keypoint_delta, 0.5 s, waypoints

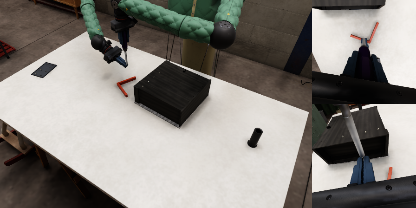R -181 834 1139, 77 41 -49, -54 1 -84, 2. L -171 672 1132, 0 100 0, -78 0 -62, 27. Base. Camera 1758, 0 71 70, 100 0 0

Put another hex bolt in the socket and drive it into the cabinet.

R500500500499499496503499504 L500499500500500526501500475 B500500500
